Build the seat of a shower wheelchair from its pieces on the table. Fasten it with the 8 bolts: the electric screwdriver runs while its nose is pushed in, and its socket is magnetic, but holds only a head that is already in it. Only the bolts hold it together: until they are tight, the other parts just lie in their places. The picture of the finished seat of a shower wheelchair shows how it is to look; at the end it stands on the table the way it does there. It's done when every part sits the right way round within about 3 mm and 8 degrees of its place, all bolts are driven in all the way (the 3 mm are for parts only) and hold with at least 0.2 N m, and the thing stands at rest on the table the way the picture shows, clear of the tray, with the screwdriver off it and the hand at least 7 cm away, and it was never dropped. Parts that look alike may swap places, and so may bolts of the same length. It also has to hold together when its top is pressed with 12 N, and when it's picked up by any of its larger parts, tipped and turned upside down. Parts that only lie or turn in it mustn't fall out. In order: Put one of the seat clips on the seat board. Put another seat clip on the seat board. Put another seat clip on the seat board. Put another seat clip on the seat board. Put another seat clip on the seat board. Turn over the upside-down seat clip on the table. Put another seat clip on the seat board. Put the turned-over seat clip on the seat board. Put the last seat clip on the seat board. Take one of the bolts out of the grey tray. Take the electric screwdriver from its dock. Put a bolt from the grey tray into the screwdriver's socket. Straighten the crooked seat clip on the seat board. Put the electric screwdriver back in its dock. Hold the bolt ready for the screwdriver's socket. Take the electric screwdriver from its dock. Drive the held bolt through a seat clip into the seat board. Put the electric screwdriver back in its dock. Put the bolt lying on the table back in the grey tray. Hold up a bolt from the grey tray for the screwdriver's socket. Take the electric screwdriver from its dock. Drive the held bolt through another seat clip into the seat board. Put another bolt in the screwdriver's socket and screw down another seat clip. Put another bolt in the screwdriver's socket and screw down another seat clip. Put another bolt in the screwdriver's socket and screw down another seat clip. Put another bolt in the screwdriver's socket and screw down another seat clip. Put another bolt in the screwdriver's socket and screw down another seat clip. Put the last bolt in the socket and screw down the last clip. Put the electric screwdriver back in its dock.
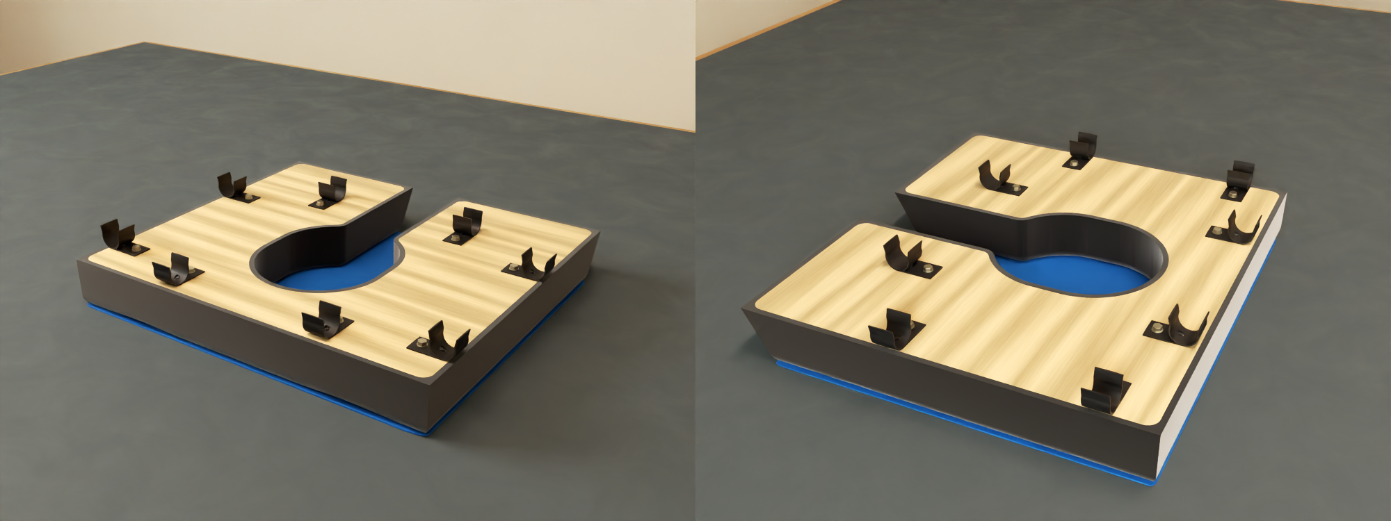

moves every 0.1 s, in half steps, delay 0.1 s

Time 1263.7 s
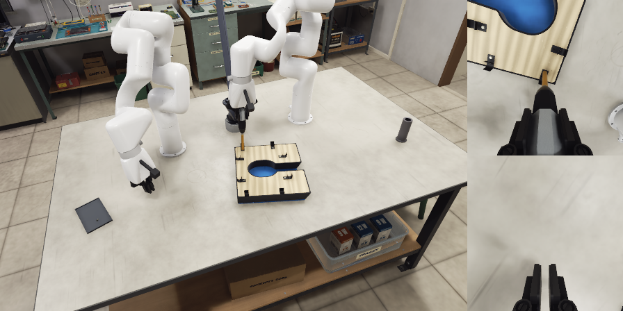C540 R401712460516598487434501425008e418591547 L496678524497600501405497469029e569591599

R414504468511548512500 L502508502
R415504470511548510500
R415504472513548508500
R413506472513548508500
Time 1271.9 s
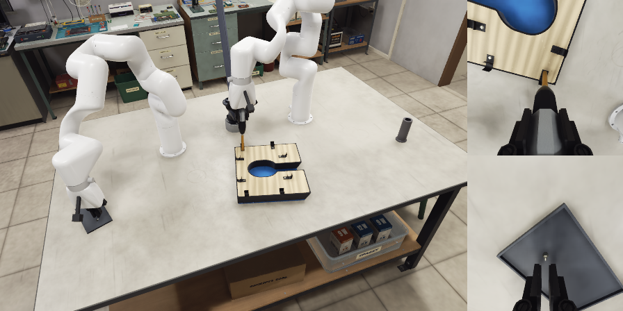C540 R357724445501600506400500502008e393599516 L496679524497600501405498469029e569591599

hold
hold
hold
hold
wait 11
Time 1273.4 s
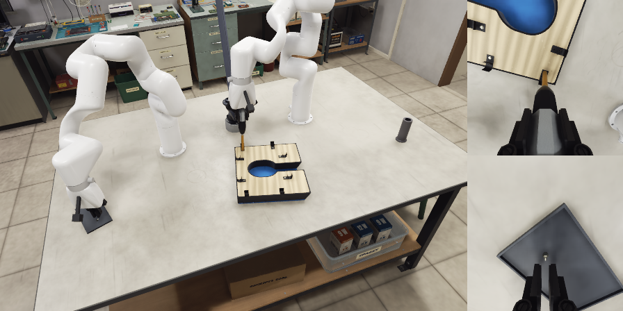C540 R357724445501600506400500502008e393599516 L496679524497600501405498469029e569591599

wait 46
R500504500
R498508502
R498512502500498500500
R498512500
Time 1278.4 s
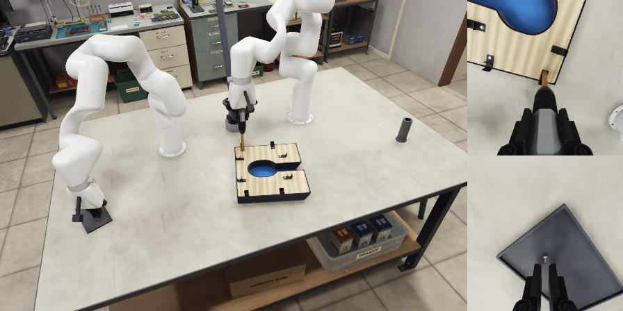C540 R357725446501600506400501502008e393599516 L496679524497600501405498469029e569591599

R500512500
R502510500
R502508500
R502508500
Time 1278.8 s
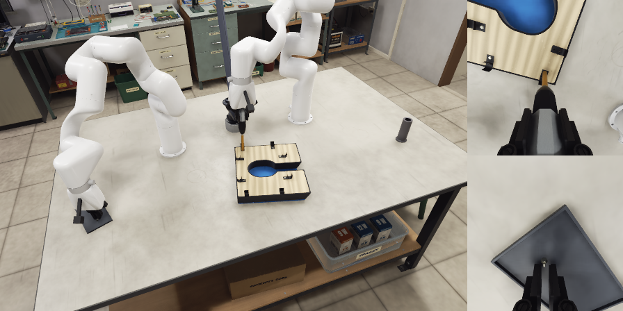C540 R357727446501600506400500501008e392600515 L496679524497600501405498469029e569591599

hold
hold
hold
hold
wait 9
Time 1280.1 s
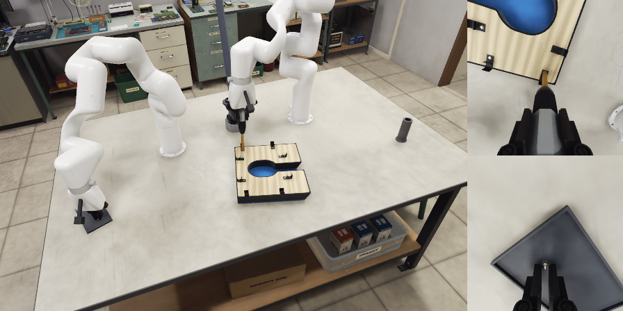C540 R357728445500600506400500501008e392600515 L496679524497600501405498469029e569591599

hold
R500504500500500500497
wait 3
R502498500
hold
